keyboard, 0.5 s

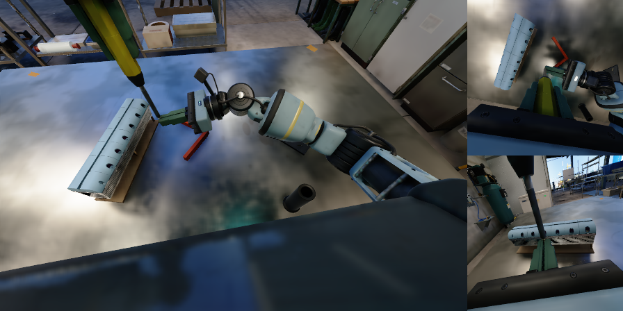R -184 308 298, -97 17 -17, -17 0 99, 2. L -197 136 300, 1 100 0, 99 -1 17, 30. Base. Camera 1206, 0 85 52, 100 0 0

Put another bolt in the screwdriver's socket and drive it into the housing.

R> f1 x2 L> f9 x29
